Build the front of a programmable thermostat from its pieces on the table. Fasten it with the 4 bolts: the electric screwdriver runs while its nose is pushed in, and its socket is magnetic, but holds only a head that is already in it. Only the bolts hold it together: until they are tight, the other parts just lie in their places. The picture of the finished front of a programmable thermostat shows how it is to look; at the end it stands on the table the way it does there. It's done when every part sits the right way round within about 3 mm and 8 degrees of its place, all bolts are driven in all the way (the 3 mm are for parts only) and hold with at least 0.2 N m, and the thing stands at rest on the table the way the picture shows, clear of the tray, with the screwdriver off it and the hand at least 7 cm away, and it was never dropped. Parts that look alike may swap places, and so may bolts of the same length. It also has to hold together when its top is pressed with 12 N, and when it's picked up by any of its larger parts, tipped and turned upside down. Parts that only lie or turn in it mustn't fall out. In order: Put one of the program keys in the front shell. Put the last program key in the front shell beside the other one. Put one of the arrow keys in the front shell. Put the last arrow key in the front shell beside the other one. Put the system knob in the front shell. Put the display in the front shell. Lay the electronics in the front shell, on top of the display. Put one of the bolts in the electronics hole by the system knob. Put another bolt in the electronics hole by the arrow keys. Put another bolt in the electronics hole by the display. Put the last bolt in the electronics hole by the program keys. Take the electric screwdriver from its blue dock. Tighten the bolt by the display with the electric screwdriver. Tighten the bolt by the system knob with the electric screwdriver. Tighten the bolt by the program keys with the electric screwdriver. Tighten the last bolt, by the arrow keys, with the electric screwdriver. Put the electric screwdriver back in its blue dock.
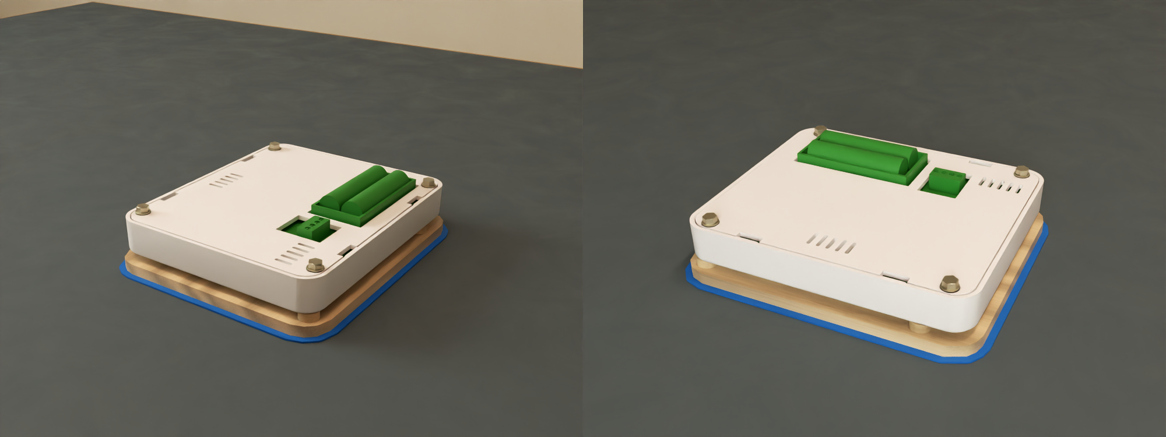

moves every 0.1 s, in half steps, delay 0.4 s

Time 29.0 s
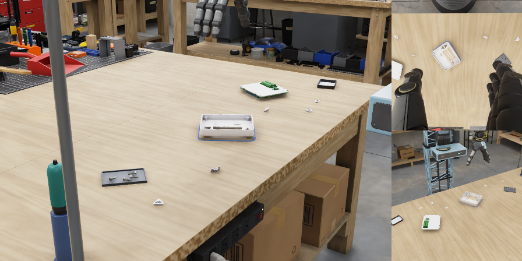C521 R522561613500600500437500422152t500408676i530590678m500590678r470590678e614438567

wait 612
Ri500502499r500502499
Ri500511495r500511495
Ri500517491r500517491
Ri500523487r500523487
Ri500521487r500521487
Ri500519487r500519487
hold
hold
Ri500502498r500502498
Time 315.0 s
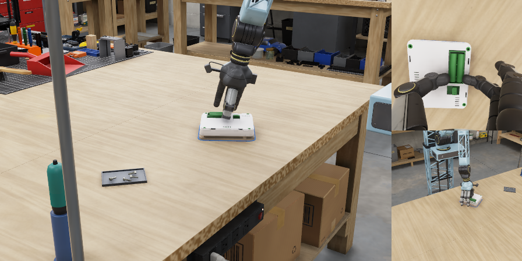C521 R524639645477597505507497600025t500474659i530594676m500522661r470597676e573472592

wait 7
R500502500
R499500502499500502500
R500500500
R499502497
R500502496
hold
R502500501
R502498505
hold
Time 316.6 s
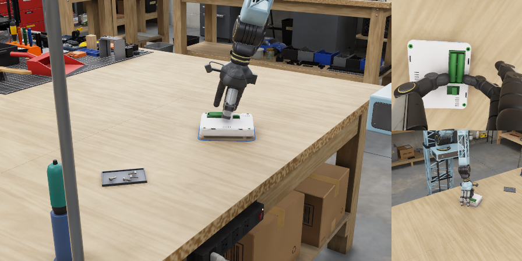C521 R524639645477597505507497600025t500474659i530594676m500522661r470597676e574472593

hold
R500498500
R499498497
R500498496
R501498498
R502498501
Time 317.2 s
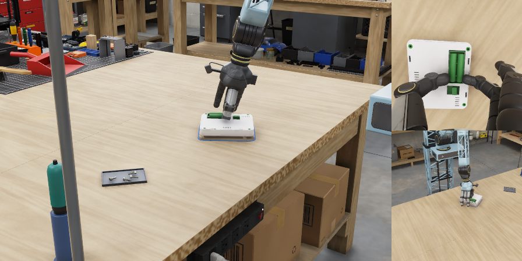C521 R524639645477597504507497600024t500474659i530594676m500522662r470597676e574472593

R502498505
hold
hold
R502498501
R502498496
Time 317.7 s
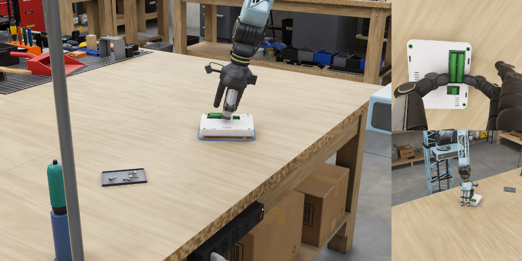C521 R524639645477597505507497600024t500474659i530594676m500522662r470597676e574472593

hold
hold
R502500501
Re491504491
R501500503501500498500
hold
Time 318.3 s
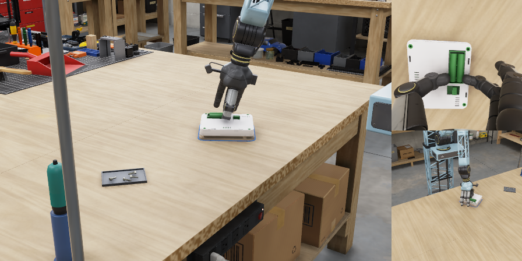C521 R524639645477597505507497600025t500474659i530594676m500522662r470597676e574472593

R500498500
hold
hold
hold
hold
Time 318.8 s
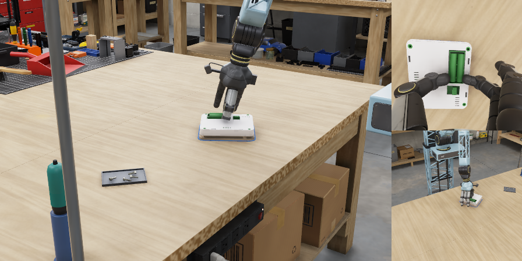C521 R524639645478597505507497600024t500474659i530594676m500522662r470597676e572473591

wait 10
R501500503
R500500504
hold
hold
R499500502
R499500497
R499500497503500499500
hold
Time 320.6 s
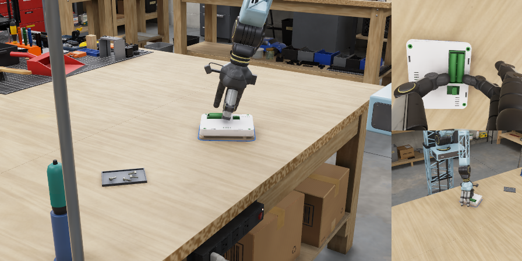C521 R524639645478597505507497600024t500474659i530594676m500522662r470597676e572473591

R501500498
R504500502
R503500504
hold
R502500501
R501500498502500501500
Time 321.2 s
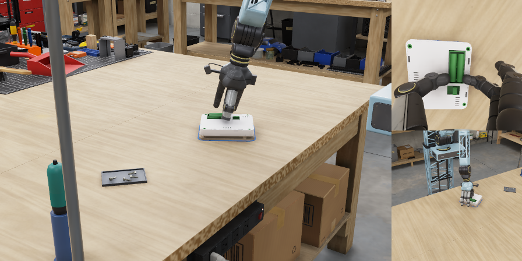C521 R524639645478597506507496600025t500474659i530594676m500522662r470597676e572473591

R502500496
hold
R500500500
R501500503
R500500504
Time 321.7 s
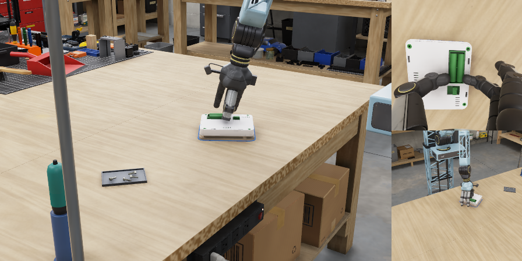C521 R524640645478597506507496600025t500474658i530594676m500522662r470597676e572473591

hold
R499500502
R499500497
hold
R501502498m500474484
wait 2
R500502500
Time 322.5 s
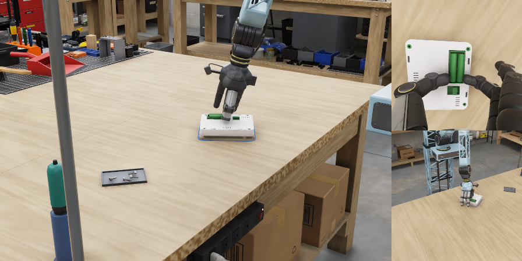C521 R524640645478597506507495600025t500474658i530594676m500522662r470597676e572473591

R501502503
Rt500516491
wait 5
Rt500515492m500475485
R500504500t500507497m500487494
Rt500499500m500499500
Rm500501500
Rt500499500
Rt500498500m500502500
Rm500503500
Rt500493500i500504498m500507500r500503498
Rt500491500i500515492m500510499r500515491
Rt500491501i500520489r500517490
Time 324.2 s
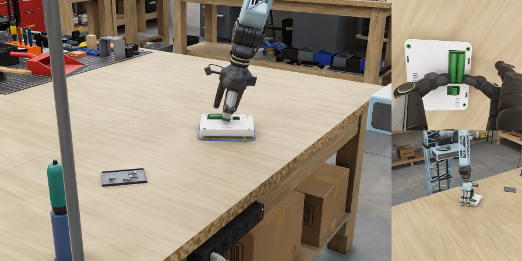C521 R524640645478597506507495600026t500473658i530594676m500523662r470597676e572473592

Rt500493501i500520488m500503499r500516490
Ri500516489m500499499r500515489
R500502500i500511492m500497499r500511491
hold
Rt500499501i500503497r500503497
Rt500500501i500502498r500504496
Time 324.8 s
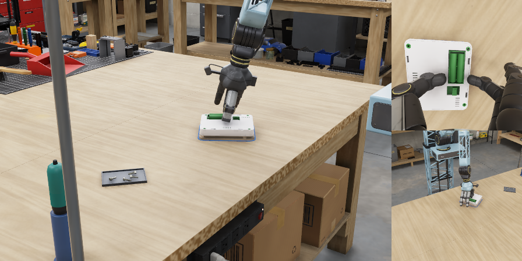C521 R524640645478597506507495600044t500465658i530613666m500533661r470613667e572473592

Ri500503497
Rt500501501
Rt500501501
Rt500501501i500504496
Rt500502501
hold
Ri500504496
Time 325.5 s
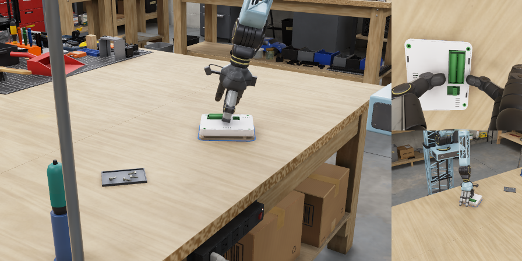C521 R524640645478597506507495600041t500465658i530622660m500530660r470621660e572473592

Rt500501501i500503497
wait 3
R501498503
R502490501i500503497
R506482501
R511474501t500501499
R513476500i500503497
R512480499
R507488499
R504494500501500498500i500503497
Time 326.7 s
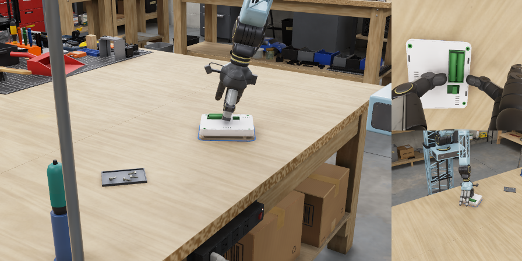C521 R525638645477597506507495600039t500467659i530620661m500530660r470621660e573472591

hold
Ri500503497
Ri500507494
Ri500507494
hold
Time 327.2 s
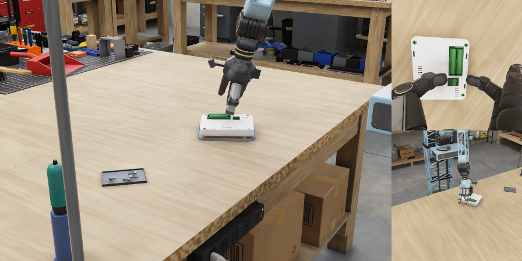C521 R527634645478597507507495600038t500468658i530619662m500530660r470621660e575469589

hold
hold
hold
hold
hold
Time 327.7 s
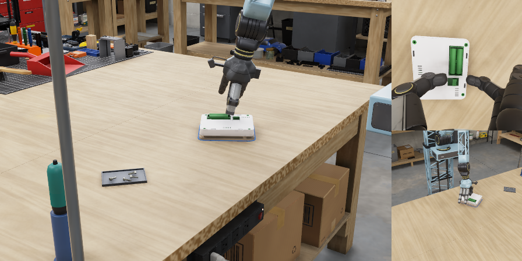C521 R527634645478597507507495600038t500468658i530624658m500530660r470621660e574469588

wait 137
R495498496500498500500t500503500m500497500r500504497
R490492489500496500500t500507500m500493500
R478488472501492498500t500510500m500490500
R464484454500486496500t500511500m500489500
R448486438500480496500t500509500m500490500
R435488427501476494500t500507500m500495500
R430494418501474494500t500496500m500499500
R426498412501472494500t500501497i500498501m500492496r500497502
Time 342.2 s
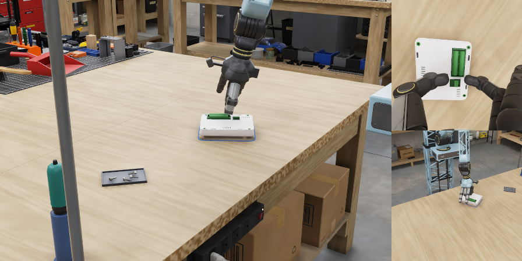C521 R525633642478597506504495600028t500473658i530625657m500524660r470624658e574468586

R428502413501472494500t500507494i500495504m500482490r500493506
R427502415503474495500t500514491i500492506m500476485r500493506
R427504415503476495500t500512494i500492506m500483490r500492506
R427506415503476495500t500499504i500505496m500511507r500505495
R429508416503474495500
